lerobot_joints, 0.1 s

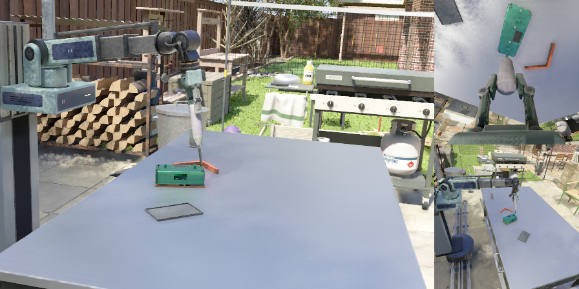R joints 19 98 105 105 5 -91 -56, 711 -204 268, 15 5 -99, -61 79 -6, 37. Torso joints 675. Base. Camera 1143 -1907 555, -20 95 -23, 98 21 5
{"j1.pos": 18.9, "j2.pos": 97.5, "j3.pos": 105.4, "j4.pos": 105.4, "j5.pos": 5.1, "j6.pos": -90.8, "j7.pos": -56.1, "grip.pos": 39, "t1.pos": 675.0, "forward.pos": 0.0, "left.pos": 0.0, "turn_left.pos": 0.0}

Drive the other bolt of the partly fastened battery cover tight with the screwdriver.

{"j1.pos": 18.2, "j2.pos": 99.1, "j3.pos": 109.8, "j4.pos": 109.8, "j5.pos": 3.0, "j6.pos": -95.0, "j7.pos": -55.4, "grip.pos": 29, "t1.pos": 675.1, "forward.pos": 0.0, "left.pos": 0.0, "turn_left.pos": 0.0}
